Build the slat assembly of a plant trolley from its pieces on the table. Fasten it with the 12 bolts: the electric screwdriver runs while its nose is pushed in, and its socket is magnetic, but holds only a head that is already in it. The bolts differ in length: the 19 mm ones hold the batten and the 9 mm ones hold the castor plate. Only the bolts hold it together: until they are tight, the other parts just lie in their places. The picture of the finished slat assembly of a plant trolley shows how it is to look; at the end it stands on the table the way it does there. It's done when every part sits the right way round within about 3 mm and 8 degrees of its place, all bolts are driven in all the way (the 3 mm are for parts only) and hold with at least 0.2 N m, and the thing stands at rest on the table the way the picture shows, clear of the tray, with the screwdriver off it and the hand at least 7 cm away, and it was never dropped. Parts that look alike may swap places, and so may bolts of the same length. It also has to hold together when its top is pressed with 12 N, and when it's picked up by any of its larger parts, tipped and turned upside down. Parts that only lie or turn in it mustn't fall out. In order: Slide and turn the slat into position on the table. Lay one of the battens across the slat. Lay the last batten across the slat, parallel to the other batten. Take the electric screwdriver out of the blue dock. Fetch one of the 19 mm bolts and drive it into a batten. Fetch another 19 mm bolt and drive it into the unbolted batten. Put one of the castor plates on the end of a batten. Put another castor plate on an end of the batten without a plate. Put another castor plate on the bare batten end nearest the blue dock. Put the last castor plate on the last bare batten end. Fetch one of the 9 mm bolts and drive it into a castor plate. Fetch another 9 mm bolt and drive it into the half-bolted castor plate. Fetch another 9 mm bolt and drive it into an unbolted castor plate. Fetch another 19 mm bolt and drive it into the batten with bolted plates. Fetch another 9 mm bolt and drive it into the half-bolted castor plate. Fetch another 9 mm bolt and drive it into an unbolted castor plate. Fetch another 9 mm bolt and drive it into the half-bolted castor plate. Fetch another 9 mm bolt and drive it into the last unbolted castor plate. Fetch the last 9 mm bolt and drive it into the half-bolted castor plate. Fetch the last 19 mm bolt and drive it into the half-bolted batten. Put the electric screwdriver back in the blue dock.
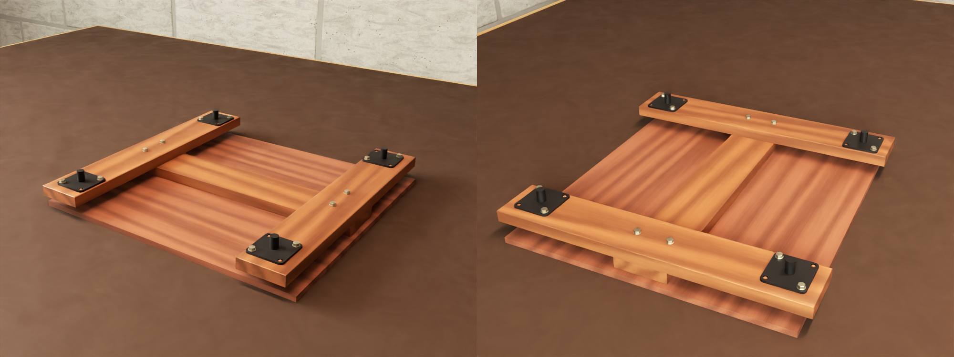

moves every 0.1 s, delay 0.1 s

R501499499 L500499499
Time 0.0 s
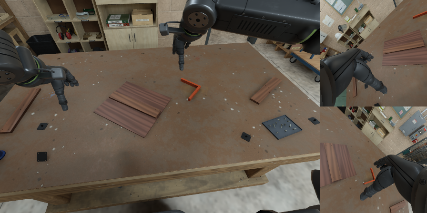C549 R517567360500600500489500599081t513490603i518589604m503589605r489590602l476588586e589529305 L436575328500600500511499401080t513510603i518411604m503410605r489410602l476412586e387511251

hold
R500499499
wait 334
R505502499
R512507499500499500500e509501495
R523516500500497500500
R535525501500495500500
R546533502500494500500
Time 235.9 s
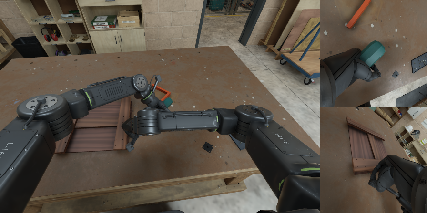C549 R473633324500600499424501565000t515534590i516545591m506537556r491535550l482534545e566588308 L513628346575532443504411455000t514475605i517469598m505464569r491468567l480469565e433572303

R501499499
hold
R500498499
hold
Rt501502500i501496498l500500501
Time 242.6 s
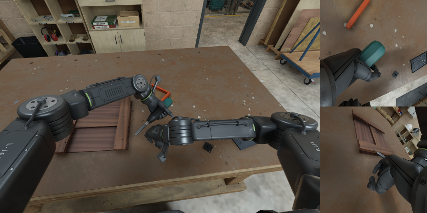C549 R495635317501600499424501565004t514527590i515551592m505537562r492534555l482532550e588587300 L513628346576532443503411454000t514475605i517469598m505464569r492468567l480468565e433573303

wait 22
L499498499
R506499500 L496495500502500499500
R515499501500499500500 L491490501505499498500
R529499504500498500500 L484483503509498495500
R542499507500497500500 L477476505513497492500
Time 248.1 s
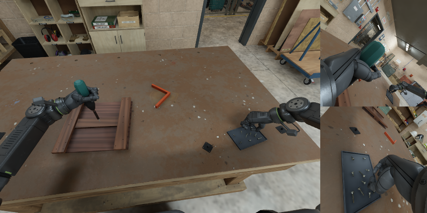C549 R602644339500600500409500542004t514527590i515551592m505537562r492534555l482532550e624564267 L445594347599494484485512402000t514475605i517469598m505464569r492468567l480469565e393601257

hold
hold
hold
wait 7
L501498499
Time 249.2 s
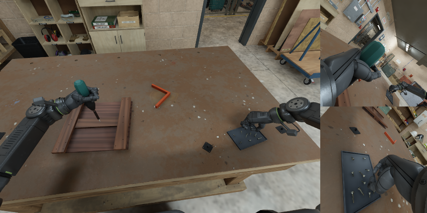C549 R602644339500600500409500542004t514527590i515551592m505537562r492534555l482532550e624564267 L445594348599494484485512402000t514475605i517469598m505464569r492468567l480469565e393601257

L508499499
L517499500e509509503
L533500501
L546500502
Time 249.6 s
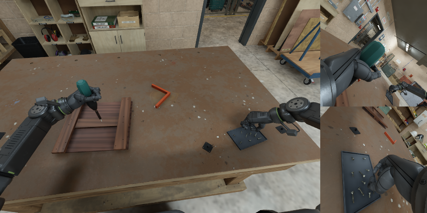C549 R602644339500600500409500542004t514527590i515551592m505537562r492534555l482532550e624564267 L448594348599494484485512402000t514475605i517469598m505464569r492468567l480469565e394602257

L554500502500500501500
L556500501
L547500501
L535502500
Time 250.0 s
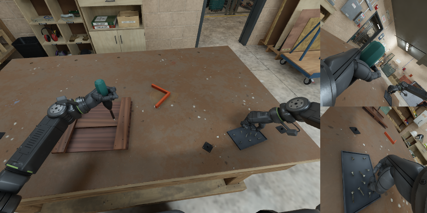C549 R602644339500600500409500542004t514527590i515551592m505537562r492534555l482532550e624564267 L464595349599494484485511402000t514475605i517469598m505464569r492468567l480469565e399606259

L520505500499500501500
L509507499
L503506499
hold
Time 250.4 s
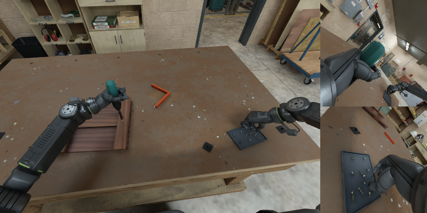C549 R602644339500600500409500542004t514527590i515551592m505537562r492534555l482532550e623564267 L471597349599494484485511402000t514475605i517469598m505464569r492468567l480469565e403608261

hold
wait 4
L498500498
L497503497
L497506497
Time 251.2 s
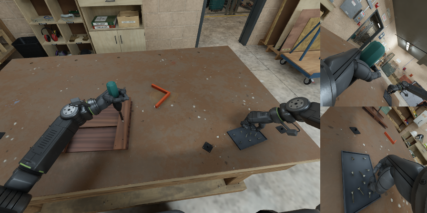C549 R602644339500600500409500542004t514527590i515551592m505537562r492534555l482532550e624564267 L471597349599494484485510402000t514475605i517469598m505464569r492468567l480469565e403609261

L498509497
L499509498
L500508498
L501508498
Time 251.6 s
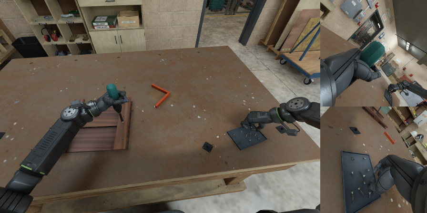C549 R602644339500600500409500542004t514527590i515551592m505537562r492534555l482532550e624564267 L470600348599494484485510402000t514475605i517469598m505464569r492468567l480469565e404610260

L501508498
L500509499
L499506499
hold
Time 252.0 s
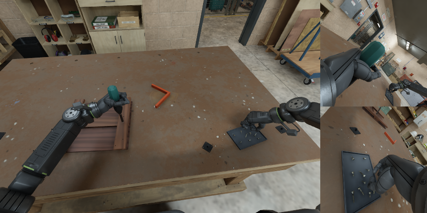C549 R602644339499600500409499542004t514527590i515551592m505537562r492534555l482532550e623564267 L471602349599495484484511402000t514475605i517469598m505464569r492468567l480469565e405610261

L498503500
hold
L498504500
L498504499
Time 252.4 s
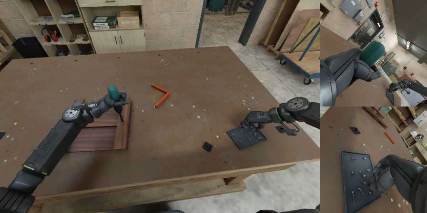C549 R602644339499600500409500542004t514527590i515551592m505537562r492534555l482532550e623564267 L471602349599496484484511402000t514475605i517469598m505464569r492468567l480469565e404610261

L498503498
hold
L498503498
L499503498
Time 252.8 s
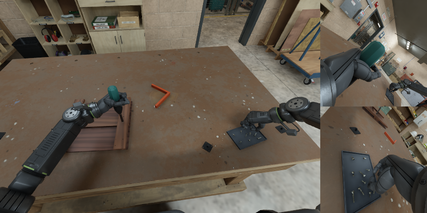C549 R602644339499600500409500542004t514527590i515551592m505537562r492534555l482532550e623564267 L471602349599496484484511402000t514475605i517469598m505464569r492468567l480468565e404610261

hold
L500504499
L500503500
hold
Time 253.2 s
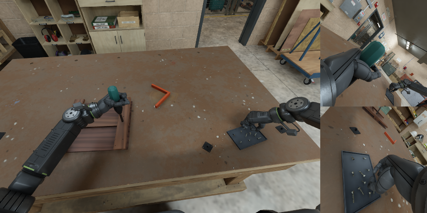C549 R602644339500600500409500542004t514527590i515551592m505537562r492534555l482532550e623564267 L471602348599496484484511402000t514475605i517469598m505464569r492468567l480469565e405611260

L499504501
hold
L498503500
L497503500
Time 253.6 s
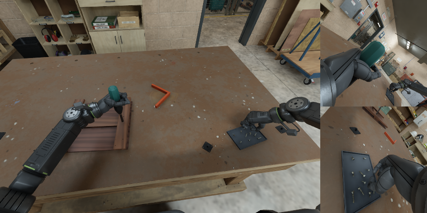C549 R602644339500600500409500542004t514527590i515551592m505537562r492534555l482532550e623564267 L471603349599496484484511402000t514475605i517469598m505464569r492468567l480469565e405610261

hold
L496503499
hold
L497504497
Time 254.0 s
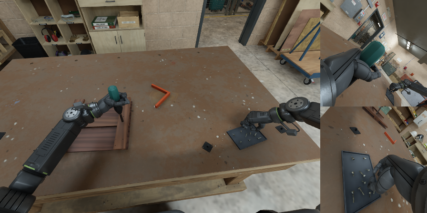C549 R602644339499600500409500542004t514527590i515551592m505537562r492534555l482532550e623564267 L471603349599496484484511402000t514475605i517469598m505464569r492468567l480469565e405610261

L498503497
L499503497
L500503497
hold
